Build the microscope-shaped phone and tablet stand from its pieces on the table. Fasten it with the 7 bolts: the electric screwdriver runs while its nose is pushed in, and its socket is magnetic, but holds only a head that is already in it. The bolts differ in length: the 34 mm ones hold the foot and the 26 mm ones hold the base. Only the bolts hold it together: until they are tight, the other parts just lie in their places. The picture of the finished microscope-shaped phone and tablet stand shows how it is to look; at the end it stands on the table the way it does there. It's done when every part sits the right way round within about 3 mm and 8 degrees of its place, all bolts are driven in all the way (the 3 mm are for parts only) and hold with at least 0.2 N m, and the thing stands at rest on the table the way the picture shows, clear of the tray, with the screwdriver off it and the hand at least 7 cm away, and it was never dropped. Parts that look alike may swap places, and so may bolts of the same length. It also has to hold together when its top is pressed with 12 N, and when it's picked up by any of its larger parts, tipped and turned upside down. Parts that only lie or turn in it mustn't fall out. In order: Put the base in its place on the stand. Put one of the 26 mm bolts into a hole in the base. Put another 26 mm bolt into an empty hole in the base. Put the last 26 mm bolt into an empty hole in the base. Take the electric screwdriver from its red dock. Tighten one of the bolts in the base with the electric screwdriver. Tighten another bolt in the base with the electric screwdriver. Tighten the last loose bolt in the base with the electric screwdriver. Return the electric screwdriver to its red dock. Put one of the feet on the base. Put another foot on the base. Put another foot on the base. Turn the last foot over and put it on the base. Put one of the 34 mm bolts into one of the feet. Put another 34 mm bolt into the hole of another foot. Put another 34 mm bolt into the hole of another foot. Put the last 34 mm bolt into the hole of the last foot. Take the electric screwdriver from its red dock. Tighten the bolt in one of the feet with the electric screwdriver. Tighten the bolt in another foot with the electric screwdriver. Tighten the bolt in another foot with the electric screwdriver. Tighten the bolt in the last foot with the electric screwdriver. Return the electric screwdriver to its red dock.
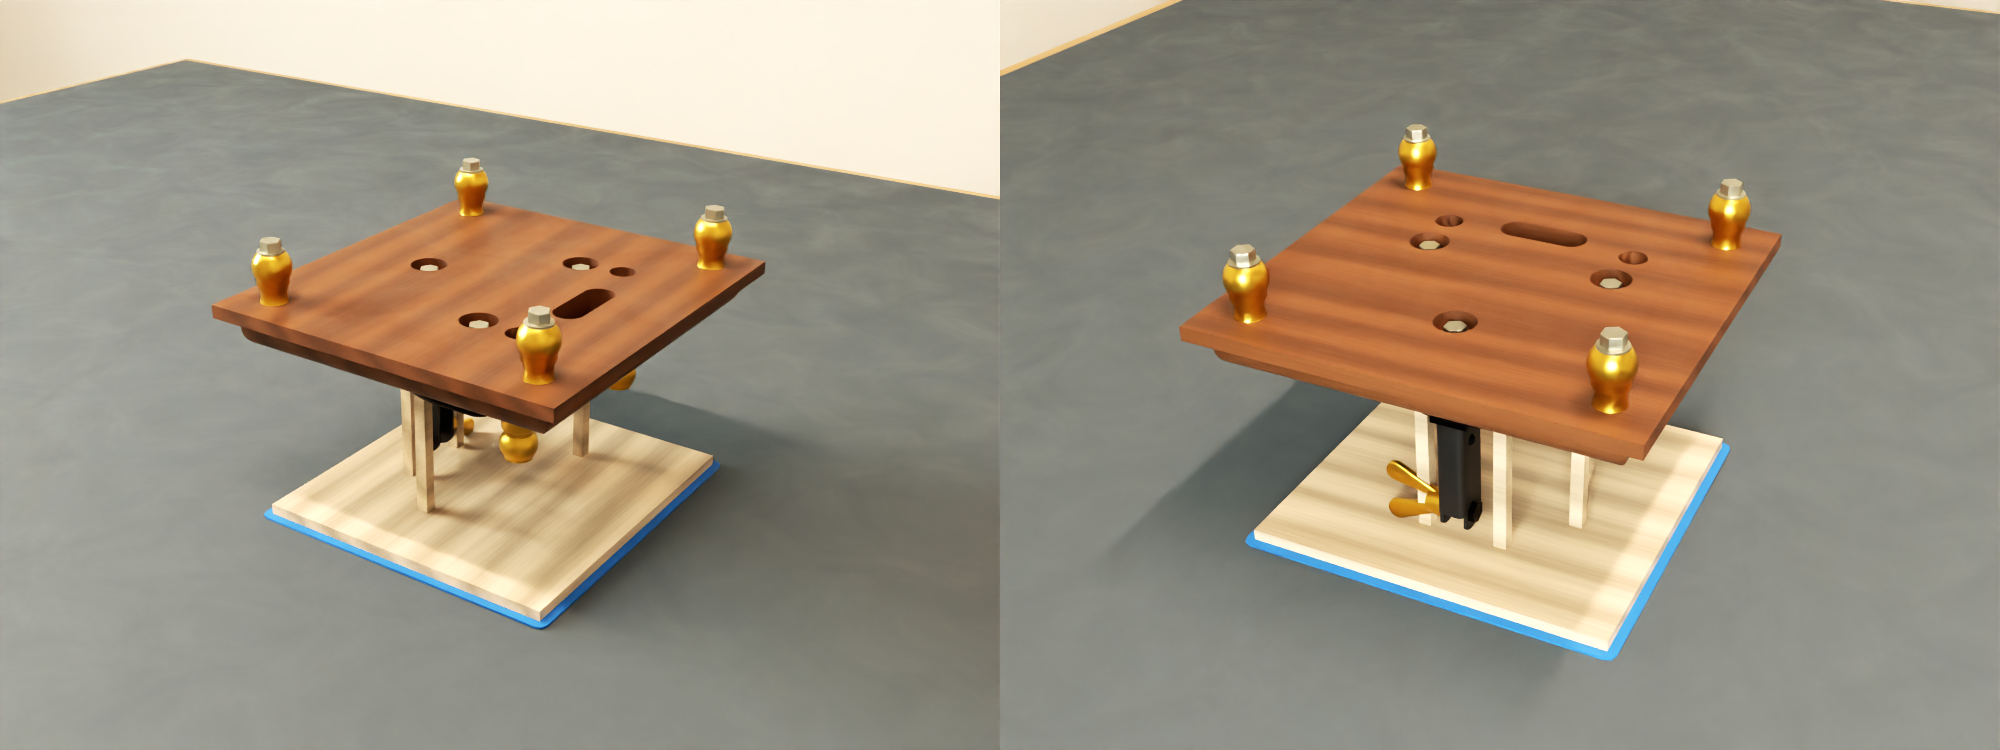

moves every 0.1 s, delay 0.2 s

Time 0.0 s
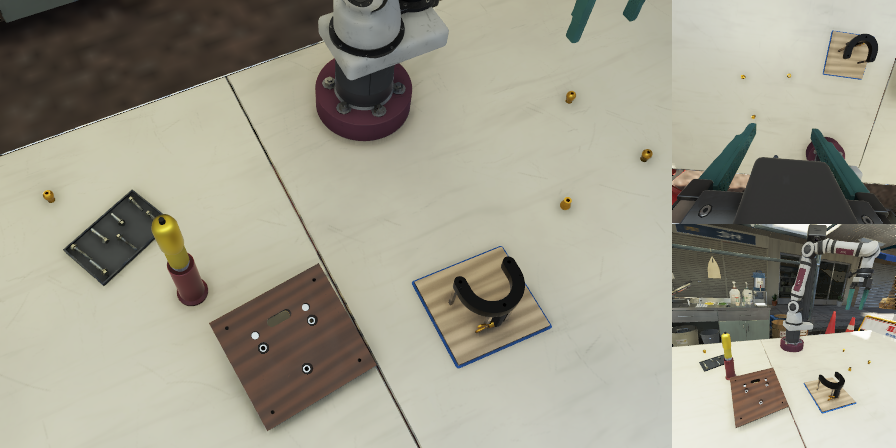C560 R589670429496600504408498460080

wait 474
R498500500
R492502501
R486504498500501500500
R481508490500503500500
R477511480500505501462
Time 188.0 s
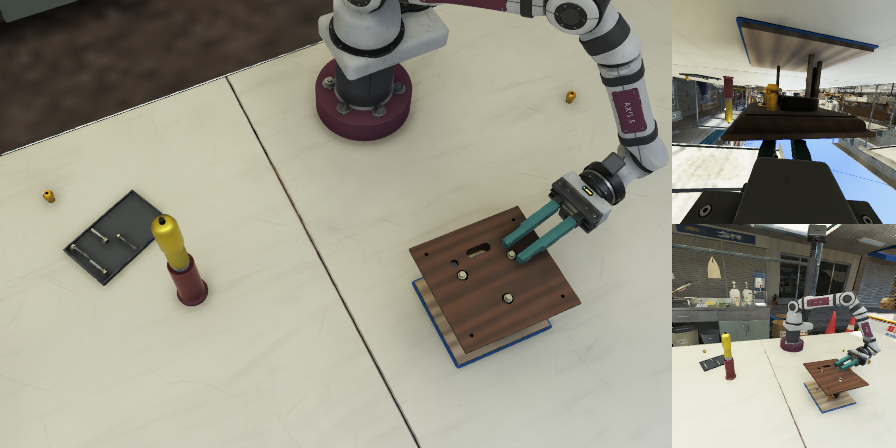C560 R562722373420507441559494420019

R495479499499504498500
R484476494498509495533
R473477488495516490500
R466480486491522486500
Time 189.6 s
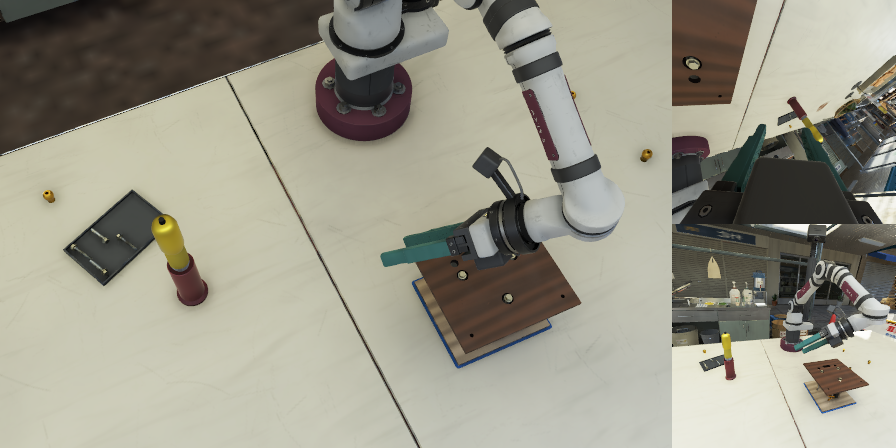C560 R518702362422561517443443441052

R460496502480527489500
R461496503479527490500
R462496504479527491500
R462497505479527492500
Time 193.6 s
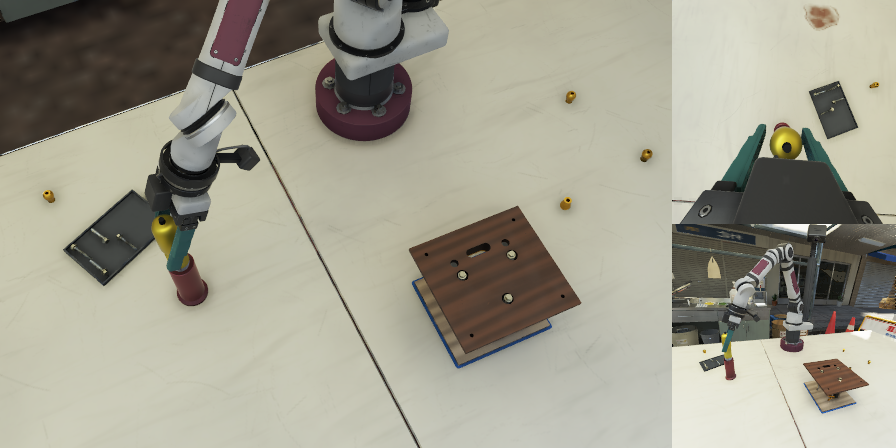C560 R442711367470595487461500592052

R500500500500500500460
R500500500500500500460
R500500500500500500460
R500500500500500500464
hold
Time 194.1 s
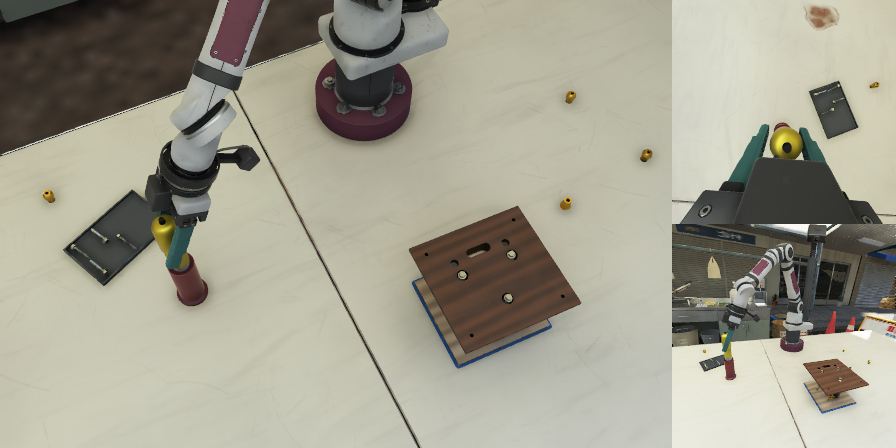C560 R442711367470595488461500592036

R500497499
R500494499
R500487500
R500480501
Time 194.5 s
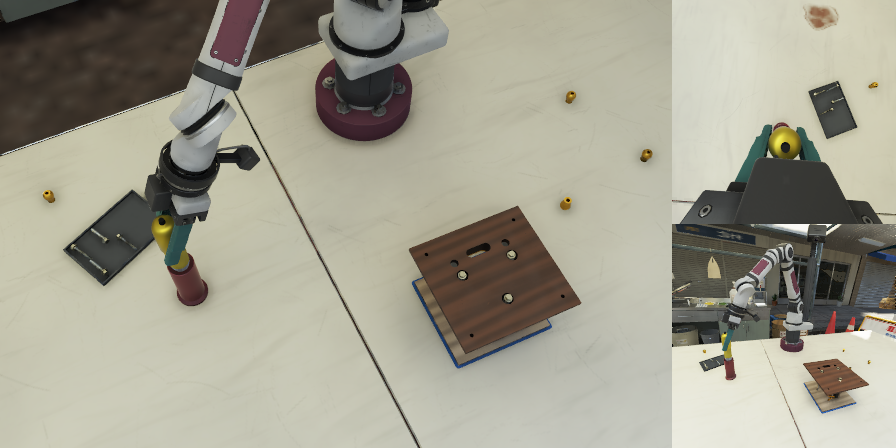C560 R442710367470595488461499592035

R500481500
hold
R499497500
hold
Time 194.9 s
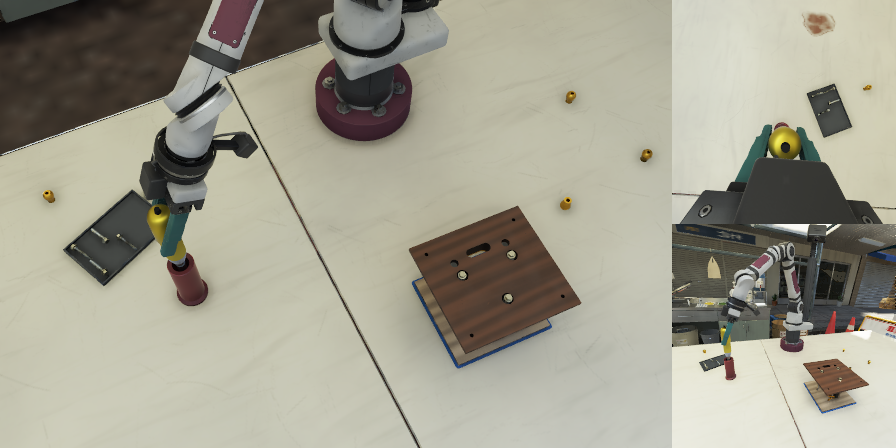C560 R442704367470595488461500592035

R500499500
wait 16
R500498500
R500493501
R499486501
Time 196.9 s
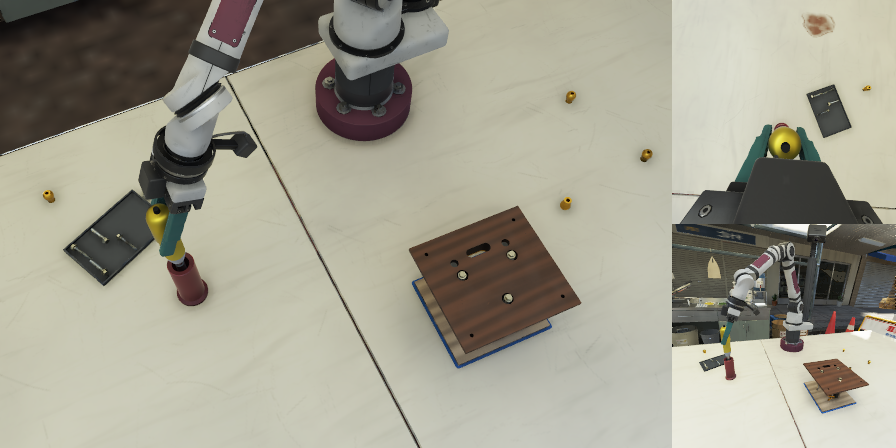C560 R442704367470595488461500592035

R499479500
R499474499
R499466499
R501459498
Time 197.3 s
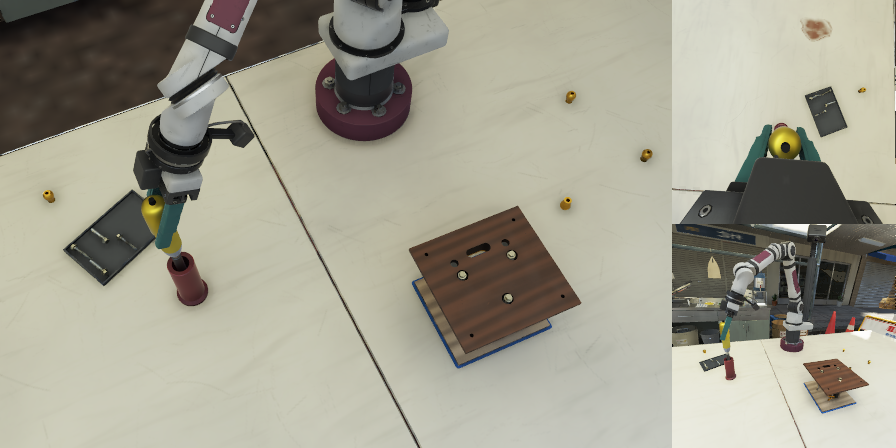C560 R441697367470595488461500592035

R512458493
R526461487
R537470482
R544478480
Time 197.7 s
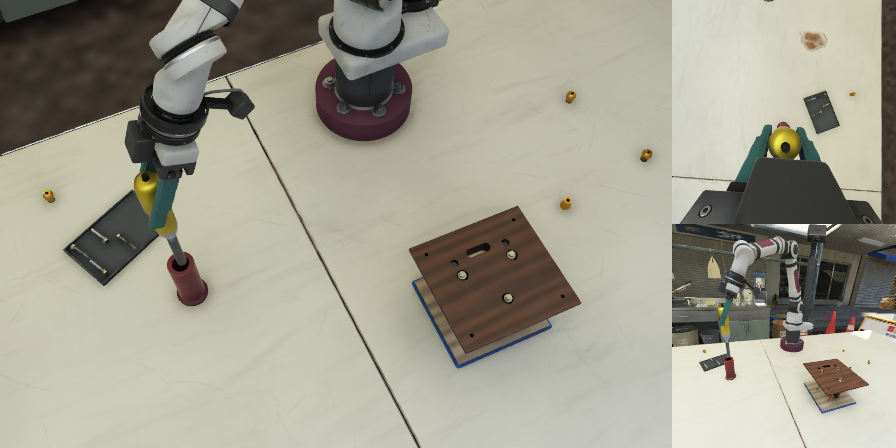C560 R444682366470595488461499592035

R549485481
R552487483
R553490486
R552493489
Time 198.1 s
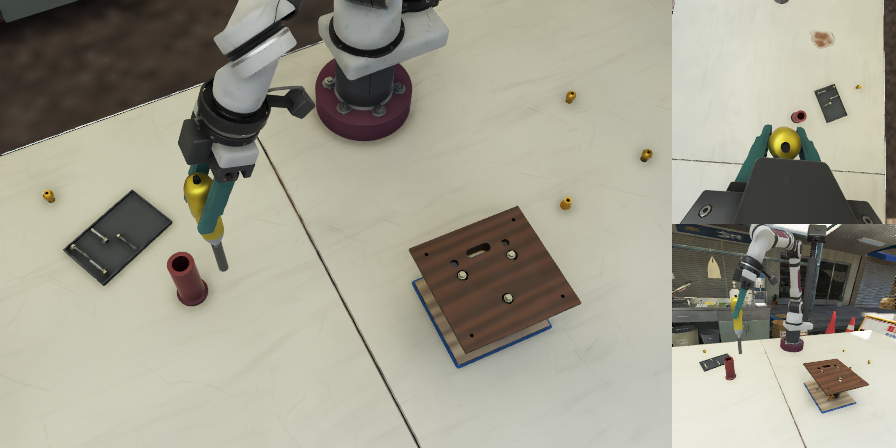C560 R463673358469594488461499592035

R554496490
R556498491
R556499494
R555499497
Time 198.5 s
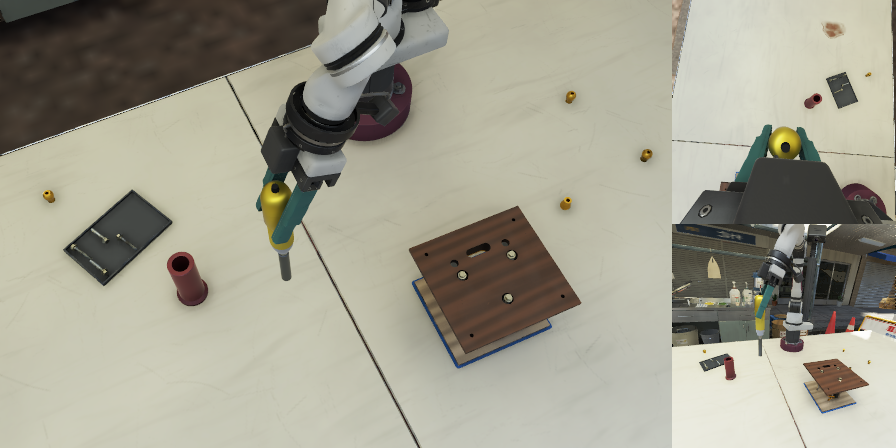C560 R484670354469594488461499592035

R555500501
R555501504
R556503507
R555505509
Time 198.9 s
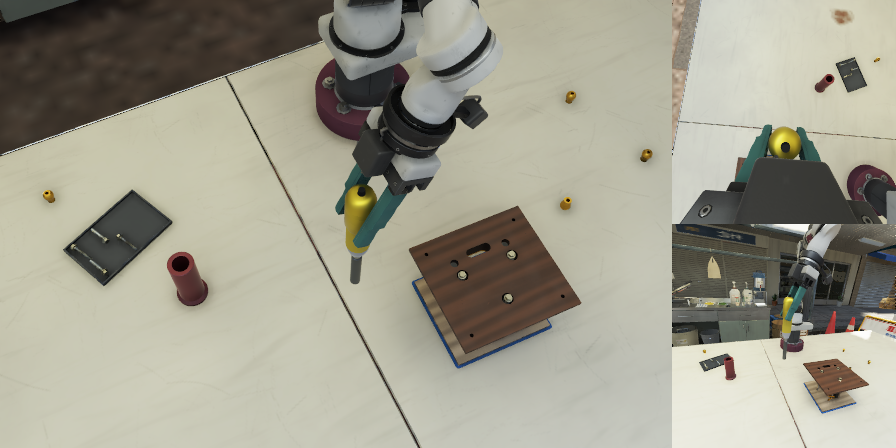C560 R507670353469594488461499592035

R554509512
R551511514
R543514515
R533516514
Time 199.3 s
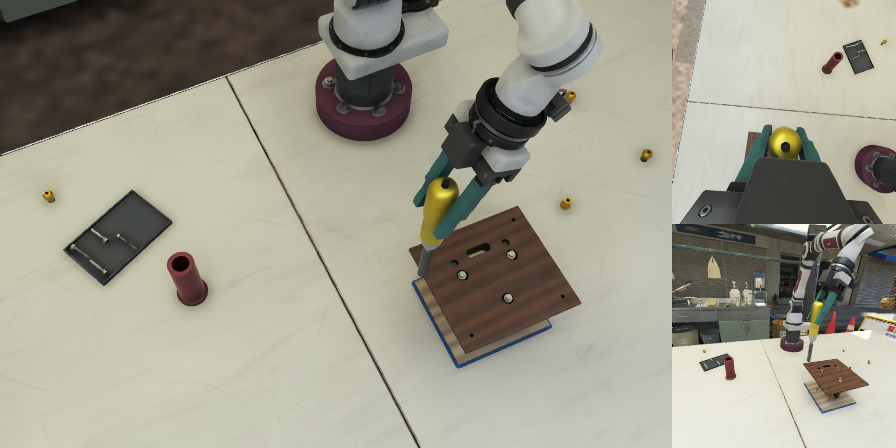C560 R529672357469594487461499592035

R522517510
R513516506
R506514503500500499500
R502511501
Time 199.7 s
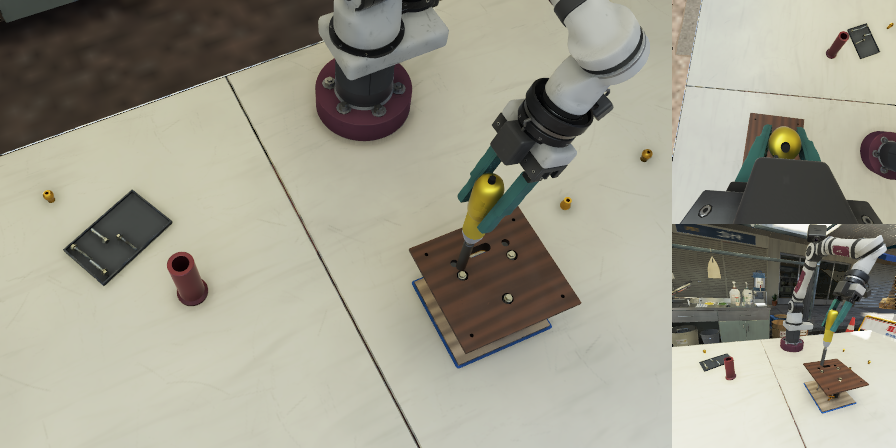C560 R541679362469594487460499592035

R501506500
hold
hold
hold
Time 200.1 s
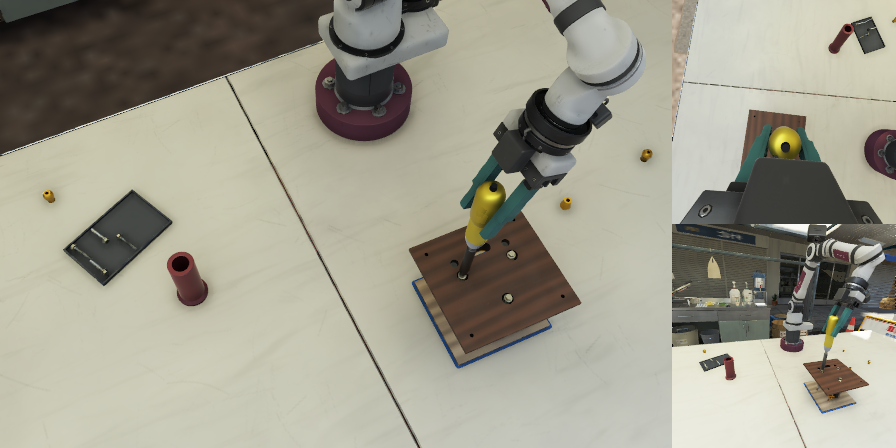C560 R542683362470595487461500592035

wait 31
R500500500
R499502500
R499504500
R500505499
R500505500
R500504500
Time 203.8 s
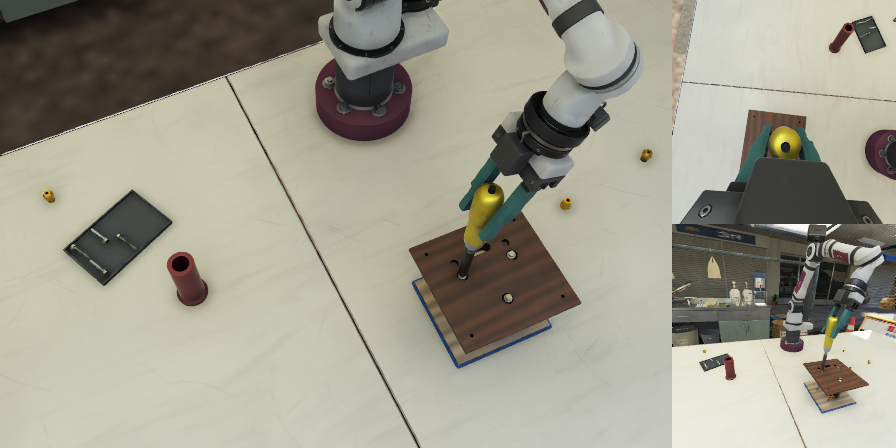C560 R541684362470595487461500592035

R500504500
R500503500
hold
R500502500
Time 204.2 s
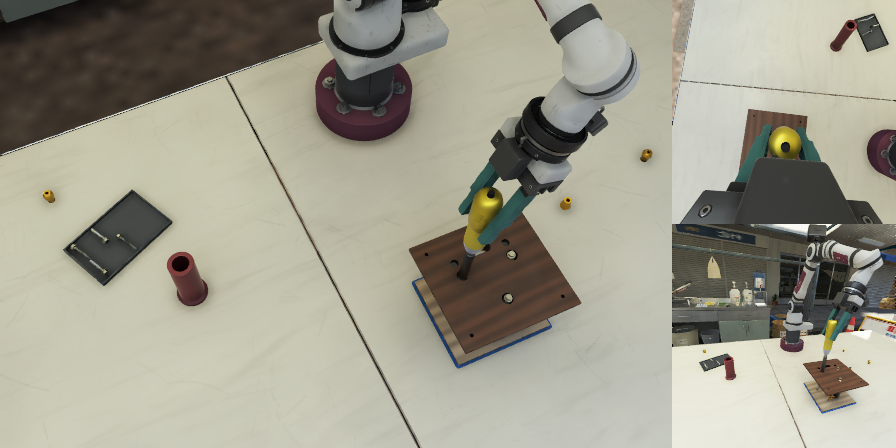C560 R542686362470595487461500592035

R500503500
hold
hold
R499503500
hold
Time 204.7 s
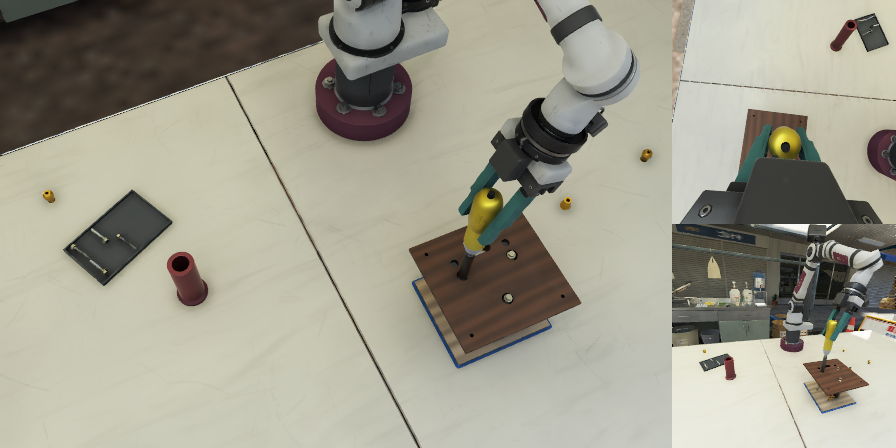C560 R542686362470595487460500592035

hold
R500502500
R500503500
hold
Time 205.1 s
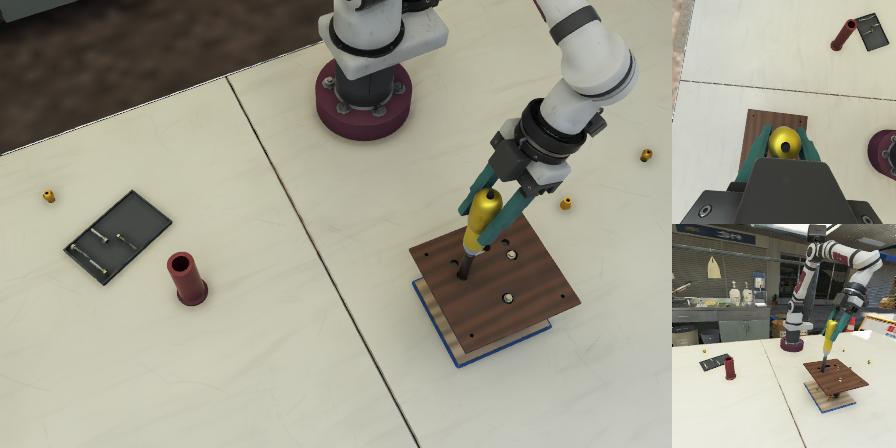C560 R541686362470595487460500592035

hold
R500503500
hold
R500503500
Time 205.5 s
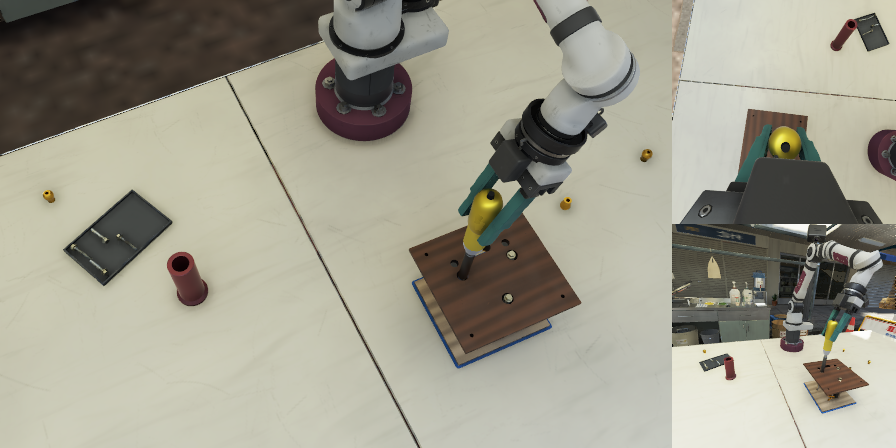C560 R542687362470595487460500592035

R499503500
hold
R500503500
R500503500
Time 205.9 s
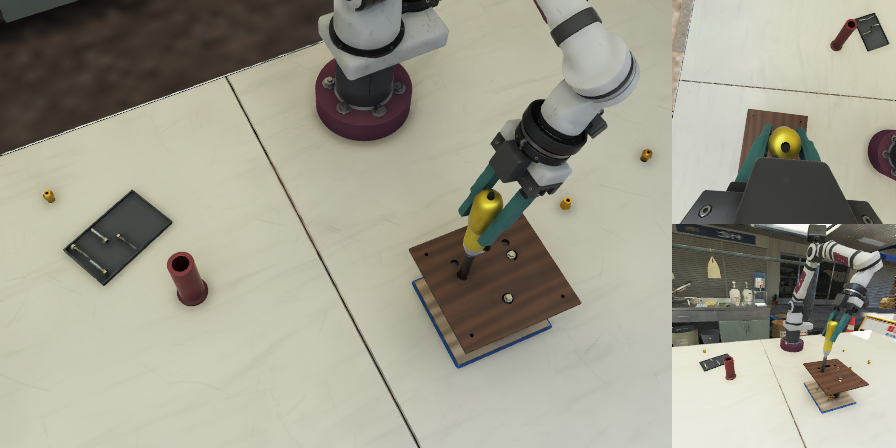C560 R542687362470595487460500592035

hold
R499503500
R500504500
hold
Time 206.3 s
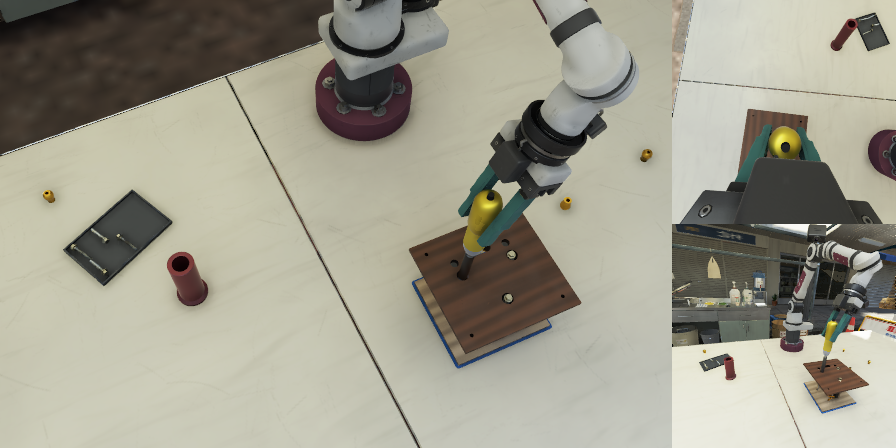C560 R542687362470595487461500592035

hold
hold
R499503500
hold
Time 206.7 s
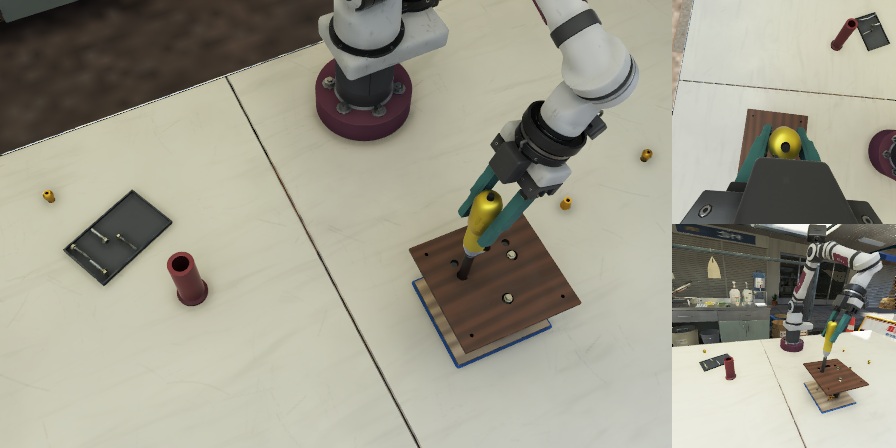C560 R542688362470595487461500592035

R499504500
hold
R500503500
hold
